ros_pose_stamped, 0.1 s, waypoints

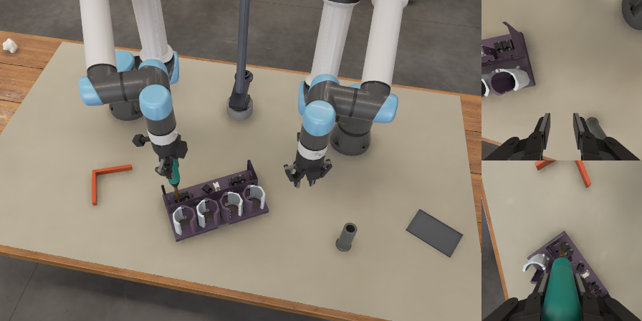R 446 -112 974, 0 2 -100, -100 9 1, 36. L 400 270 951, 0 0 -100, -34 94 0, 34. Camera 1122 219 2011, -58 -11 -81, -19 98 0
right_pose: {position: {x: 0.4460, y: -0.1118, z: 0.9742}, orientation: {x: -0.676, y: 0.737, z: 0.008, w: 0.004}}
right_gripper: {position: 0.0357}
left_pose: {position: {x: 0.4001, y: 0.2705, z: 0.9512}, orientation: {x: -0.174, y: 0.985, z: -0.001, w: 0.000}}
left_gripper: {position: 0.0340}

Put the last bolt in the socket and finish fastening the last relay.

right_pose: {position: {x: 0.4468, y: -0.1106, z: 0.9752}, orientation: {x: -0.676, y: 0.737, z: 0.002, w: 0.001}}
right_gripper: {position: 0.0263}
left_pose: {position: {x: 0.4000, y: 0.2711, z: 0.9511}, orientation: {x: -0.174, y: 0.985, z: -0.001, w: 0.000}}
